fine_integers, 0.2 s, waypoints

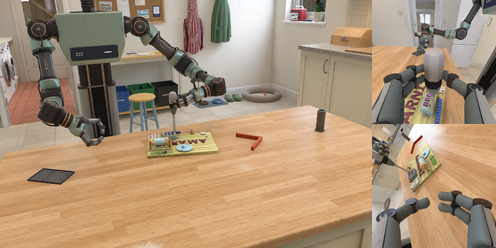R 500 -29 107, -1 82 -57, 65 -43 -63, 14, tips 0 -16 129, 12 15 131, -12 15 131. L 411 314 190, 1 -98 -20, -100 -1 0, 27, tips 0 22 144, 12 -23 146, -12 -22 146. Base. Camera 1845 -94 617, -89 29 -34, 32 95 -4
50039,-2938,10697,-20656,-7757,-3892,1370,0,-1594,12933,1152,1505,13066,-1151,1466,13085,41107,31422,19045,13666,-13550,11172,2723,0,2183,14435,1152,-2264,14632,-1151,-2238,14626,0,0,0

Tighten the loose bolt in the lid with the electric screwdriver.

50087,-2909,10669,-20654,-7753,-3890,1379,0,-1595,12936,1151,1517,13058,-1152,1474,13107,41122,31449,18692,13692,-13548,11156,1253,0,-962,12829,1152,229,13668,-1151,282,13612,4,0,-1
